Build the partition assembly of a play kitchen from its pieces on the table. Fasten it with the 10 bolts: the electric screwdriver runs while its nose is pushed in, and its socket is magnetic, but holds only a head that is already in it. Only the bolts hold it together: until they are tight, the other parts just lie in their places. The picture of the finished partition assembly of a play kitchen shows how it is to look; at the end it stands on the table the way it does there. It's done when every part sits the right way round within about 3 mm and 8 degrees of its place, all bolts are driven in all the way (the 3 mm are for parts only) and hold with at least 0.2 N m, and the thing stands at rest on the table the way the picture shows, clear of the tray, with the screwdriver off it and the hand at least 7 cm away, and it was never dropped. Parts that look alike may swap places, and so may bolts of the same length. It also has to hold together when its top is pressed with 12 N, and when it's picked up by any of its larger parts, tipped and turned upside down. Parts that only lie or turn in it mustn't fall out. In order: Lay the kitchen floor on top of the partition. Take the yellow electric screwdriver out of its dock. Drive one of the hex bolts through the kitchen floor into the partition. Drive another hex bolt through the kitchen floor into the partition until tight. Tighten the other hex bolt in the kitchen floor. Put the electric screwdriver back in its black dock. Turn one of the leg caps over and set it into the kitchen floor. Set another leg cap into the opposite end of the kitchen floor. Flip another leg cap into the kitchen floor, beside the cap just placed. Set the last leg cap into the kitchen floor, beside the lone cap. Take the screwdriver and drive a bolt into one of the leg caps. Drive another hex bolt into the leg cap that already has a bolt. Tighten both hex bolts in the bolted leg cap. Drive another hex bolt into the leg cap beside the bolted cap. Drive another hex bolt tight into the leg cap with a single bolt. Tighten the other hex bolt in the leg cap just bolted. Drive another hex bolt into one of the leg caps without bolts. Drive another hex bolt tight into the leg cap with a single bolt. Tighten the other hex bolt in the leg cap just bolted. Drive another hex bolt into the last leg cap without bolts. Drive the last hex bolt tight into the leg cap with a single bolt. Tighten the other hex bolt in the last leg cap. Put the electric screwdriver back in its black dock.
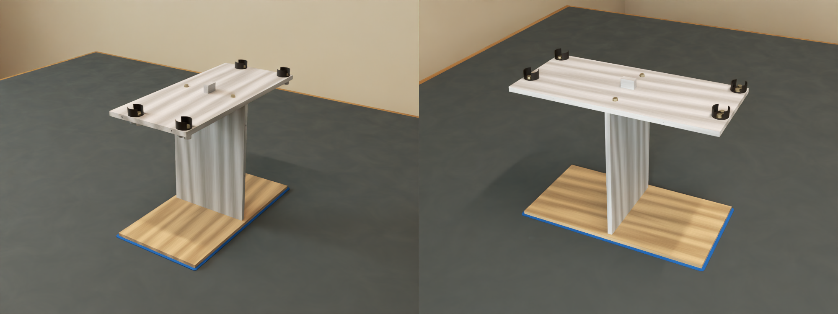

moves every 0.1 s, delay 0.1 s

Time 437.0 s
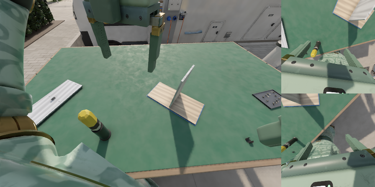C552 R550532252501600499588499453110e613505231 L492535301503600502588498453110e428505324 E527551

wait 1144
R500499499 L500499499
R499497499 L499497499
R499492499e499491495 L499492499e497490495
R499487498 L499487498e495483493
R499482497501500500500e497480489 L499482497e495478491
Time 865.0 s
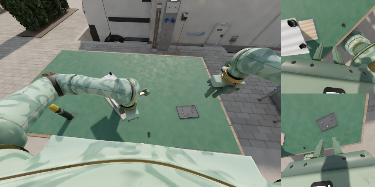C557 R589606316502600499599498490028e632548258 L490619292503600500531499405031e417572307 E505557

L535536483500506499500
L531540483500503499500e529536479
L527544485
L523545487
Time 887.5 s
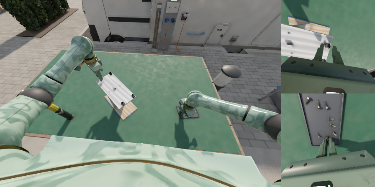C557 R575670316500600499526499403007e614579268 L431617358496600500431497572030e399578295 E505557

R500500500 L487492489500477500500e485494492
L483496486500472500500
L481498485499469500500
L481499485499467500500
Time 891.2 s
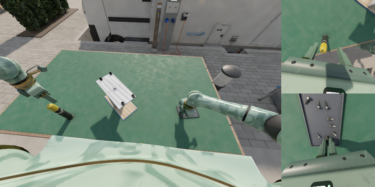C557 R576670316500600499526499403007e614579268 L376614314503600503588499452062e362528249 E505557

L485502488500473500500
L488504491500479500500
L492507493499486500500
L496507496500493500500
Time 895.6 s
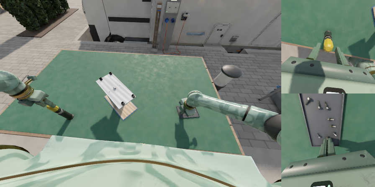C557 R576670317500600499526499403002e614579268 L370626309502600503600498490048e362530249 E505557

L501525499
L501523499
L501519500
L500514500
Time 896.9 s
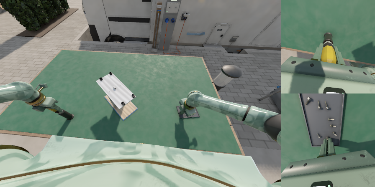C557 R576670317500600499526499403002e614579268 L370640309501600503600499490033e362541252 E505557

R500500500
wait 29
R501497500 L502497500
R501494500 L503493500
R499489500500498501500 L503483500
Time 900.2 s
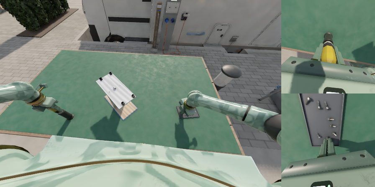C557 R576669317500600499526499403002e614578268 L370640309501600503600499490033e362541252 E505557

R496484499501495502500 L502472500
R491481499501489505500 L500463499
R485480499502483508500 L500459499
R480481500503477510500 L500457500
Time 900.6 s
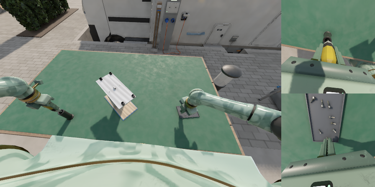C557 R573662317495600500537502407002e617575267 L370628309502600503600498490033e362530249 E505557

R476482500504473512500 L501458501
R474483500506472512500 L503458507
R473483500507472513500e503495499 L506459513500500499500
R474484499508472512500 L512461520
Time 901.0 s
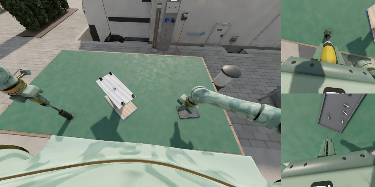C557 R563655317479598502567516428002e619573266 L371611311502600503600498490033e363522247 E505557

R475484499510472512500 L518464526500500499500
R475484498511472512500 L525468528500500498500
R475483498512473512500 L530470526500500497500
R475484498514474512500 L535472522e503565525
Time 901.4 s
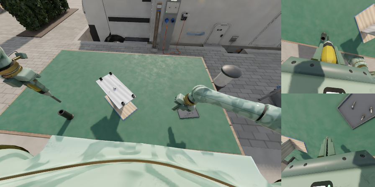C557 R553648317461592503585537464002e620573265 L380597321504600503599496490032e362533253 E505557

R475485498515474512500 L537474520500500498500
R474483499517475512500 L540475520
R475483499517475512500 L543478518500501498500
R476482500519476511500 L546480515
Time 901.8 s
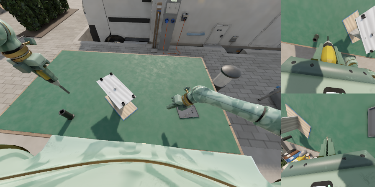C557 R542643317444583506583555506002e619576263 L395587330507600503599493491033e367553267 E505557

R475482499520477511500 L547482512500500498500
R474481499521478511500 L548484510500500498500e515496533
R475481498522479511500 L549486510500500497500
R476481499523480511500 L549488509500500497500
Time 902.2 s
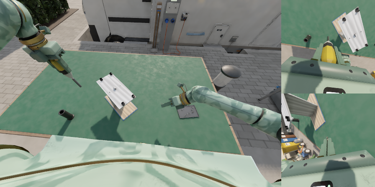C557 R531635317430571507565559548002e618579262 L415580335509600502599491490033e374551281 E505557

R476481500523482511500 L549488506e518492528
R475481499524483511500 L549490504500500498500e519489526
R475481498526483511500 L550492503500500497500
R476481498527485511500 L550494502500500497500
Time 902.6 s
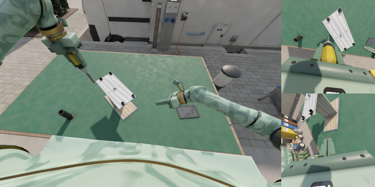C557 R521627317418556509539545581002e615584260 L436576338512599502599488491033e383548293 E505557

R476482498527486511500 L549496499500500497500
R477483498525488510500 L550496496500500497500
R479485497523490509500 L550497493500500497500e528502522
R484489497518493507500 L551498491
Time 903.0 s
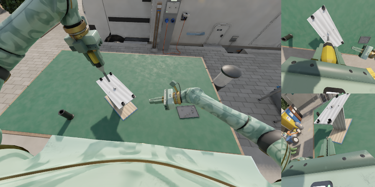C557 R511620316409540509517515597002e609592258 L457574338516599502598485490033e394547303 E505557

R490493498512495504500 L551500489500500497500
R495496500506498502500 L549500487
L547502484500500497500e531505515
L545502479500500497500
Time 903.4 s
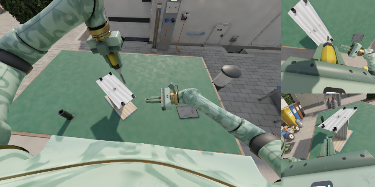C557 R507617315406533510511501599002e607594257 L477574333518598502598482491033e407547311 E505557

R500499499 L542503475500500497500
L536502473
L529502472499501498500e520505506
L520501478
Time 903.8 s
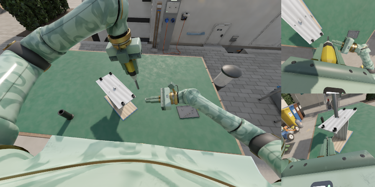C557 R507616315406533510511501599002e607594257 L492576324520598502598480491033e415547314 E505557

L512501485500500498500
L506500493
hold
L500499499
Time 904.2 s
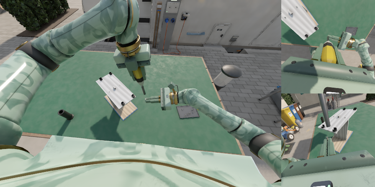C557 R507616315406533510511501599002e607594257 L499576318523597502597478490033e420549315 E505557

hold
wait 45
L500500499
L501503498
L502507496499500500500
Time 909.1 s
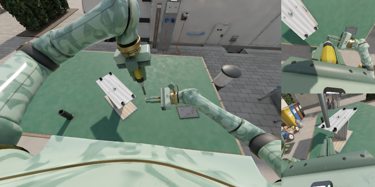C557 R507616315406533510511501599002e607594257 L499577318523597502597478490033e420549315 E505557

L502511494
L502512493
L501510494
L501507496
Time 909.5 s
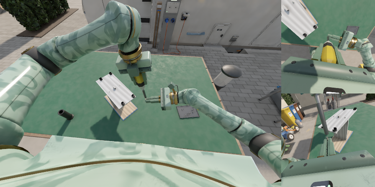C557 R507616315406533510511501599002e607594257 L500582315523597501597478490033e420553314 E505557

L500504498
L500503499
L499503500
L500503500
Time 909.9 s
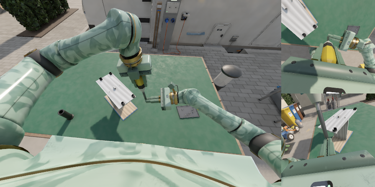C557 R507616315406533510511501599002e607594257 L500584315523597501597477491033e420554314 E505557

hold
L501500499
L502501500
L502501499
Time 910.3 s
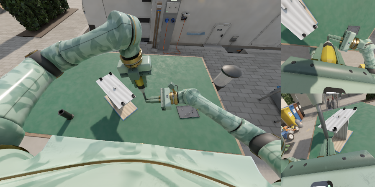C557 R507617315406534510511501599002e607594257 L500585315522597501597478491033e420555314 E505557

L501502498
L500503498
L500504498
R499497500
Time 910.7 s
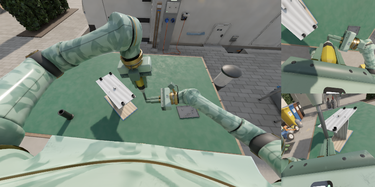C557 R507617315406534510511501599002e607593257 L500586315523597502597478491033e420555314 E505557

L500503499
hold
L500503500e501507498
hold
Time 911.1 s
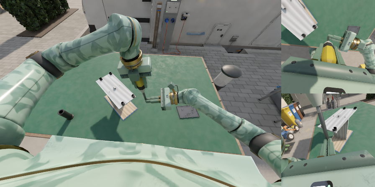C557 R507617315406534510511501599001e607594257 L500586315523597502597477491033e420556314 E505557

L501502499
L501500499
L500497499
L499497499
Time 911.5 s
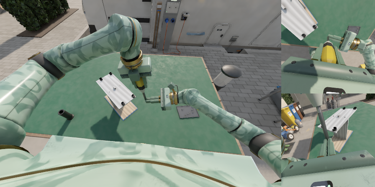C557 R507617315406534510511501599002e607594257 L500586315522597501597478491033e421557314 E505557

hold
hold
hold
hold
hold
hold
L500499499
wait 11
R500500499500500500514
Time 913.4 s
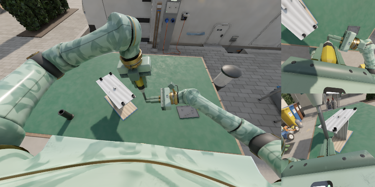C557 R507617315406533510511501599002e607594257 L500585315523597502597478491033e420556314 E505557

R500500499500500500508
hold
hold
hold
R500499500 L500497499
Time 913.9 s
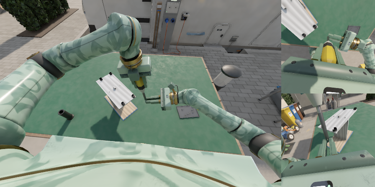C557 R507617315406533510511501599009e607594257 L500586315523597501597478491033e420556314 E505557

L499496499
R502498500 L497493500
R506498499 L495490503
R512498499501499499500 L489488510500500501500
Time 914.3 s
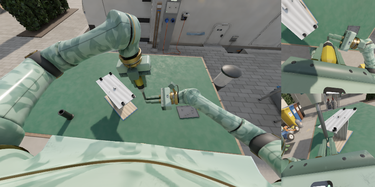C557 R507616315406533510511501599009e607594257 L499584315523597501597477490033e420555314 E505557

R519499498501499497500 L482488519500500502500
R527505500503498492500 L474492528500500503500e484494496
R533513502505497487500 L469496535501500504500
R537522504507495481500 L467500539501500504500
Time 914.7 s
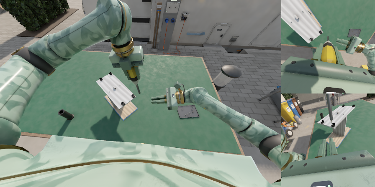C557 R518619316410543509508496600009e614588255 L489581326519598501598481490033e413552313 E505557

R539527506508494477500 L467500541501500504500
R541529507508493476500 L466500540501500504500e490500496
R542529506507492475500 L464500539501500504500
R542529504506491475500 L464500539501500504500
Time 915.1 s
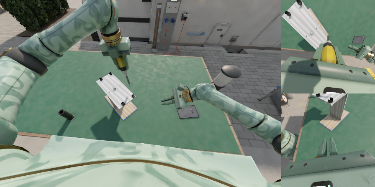C557 R533629318425566508497485599009e617583257 L476581341514599502599486490032e409551311 E505557

R544528504506490475500 L465499540501499504500
R545528505505490476500 L466499540501499504500
R546529506504489476500 L466500539502500505500e506501503
R545529507503489475500 L465502539502500505500
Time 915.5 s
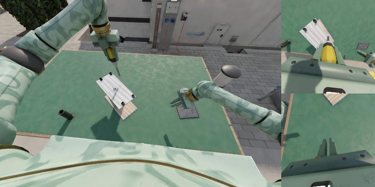C557 R554642320455589504474482595009e619578260 L460581360507600502599493490033e409550311 E505557

R543528508503489475500 L467504538501500504500
R541528507502488476500 L472503534501500503500
R538528504500489478500 L479503525501500503500
R531524502500491482500 L488503514
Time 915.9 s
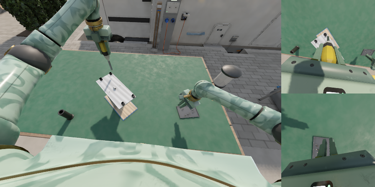C557 R571654323487599502454492588009e616579264 L448583374503600502600497491033e414550313 E505557

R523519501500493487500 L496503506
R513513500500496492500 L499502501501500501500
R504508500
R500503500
